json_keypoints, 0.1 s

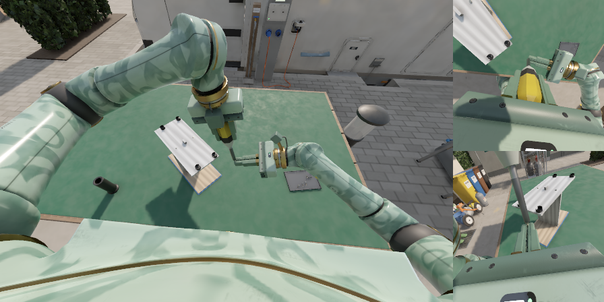R 367 -10 223, 0 94 -33, 100 0 0, 2. L 367 32 362, 1 -21 -98, 1 -98 21, 33. Base. Head 5 57. Camera 113 7 676, 54 5 -84, 9 -100 0
{"right": {"points": [367.5, -122.7, 263.1, 356.3, -9.6, 223.0, 378.1, -9.5, 223.1]}, "left": {"points": [365.7, 56.8, 478.8, 367.5, 5.8, 367.1, 366.9, 57.3, 356.0]}, "base": [0.0, 0.0, 0.000], "head": [0.094, 0.991]}

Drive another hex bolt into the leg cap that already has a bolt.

{"right": {"points": [367.6, -122.6, 264.0, 357.3, -9.3, 224.4, 377.3, -9.2, 224.4]}, "left": {"points": [366.1, 55.7, 476.4, 367.9, 20.7, 361.2, 367.7, 40.3, 357.0]}, "base": [0.0, -0.1, 0.000]}
